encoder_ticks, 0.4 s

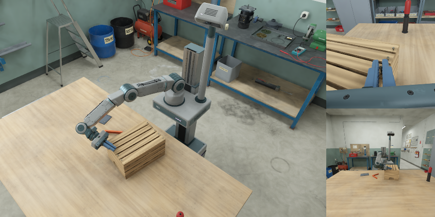R joints 15 73 5 43 57 103 56, 695 47 184, -24 92 -30, 97 25 1, 6. Torso joints 508. Base. Camera 1187 840 1351, -56 -47 -68, -66 75 2
2218,2881,2108,2538,2695,3225,2688,6,508,0,0,2048

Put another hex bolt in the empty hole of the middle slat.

2219,2886,2108,2538,2693,3223,2683,0,508,0,0,2048
